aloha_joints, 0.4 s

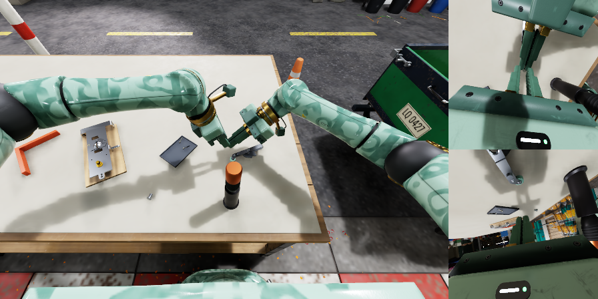R joints 69 28 -68 79 136 -82 132, 504 -25 93, -27 75 -60, -95 -30 4, 2. L joints 92 25 -94 99 102 -71 22, 500 -4 108, 9 -40 -91, -95 -30 4, 14. Torso joints 261. Base. Camera 171 -1 525, 58 -1 -81, -1 -100 0
[1.614, 0.436, -1.640, 1.730, 1.777, -1.233, 0.387, 0.12, 1.199, 0.496, -1.183, 1.373, 2.366, -1.439, 2.305, 0.02, 0.261, 0.000, 0.000, 0.000]

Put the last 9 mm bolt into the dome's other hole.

[1.616, 0.438, -1.641, 1.737, 1.776, -1.234, 0.392, 0.00, 1.199, 0.496, -1.183, 1.373, 2.366, -1.439, 2.305, 0.00, 0.261, 0.000, 0.000, 0.000]
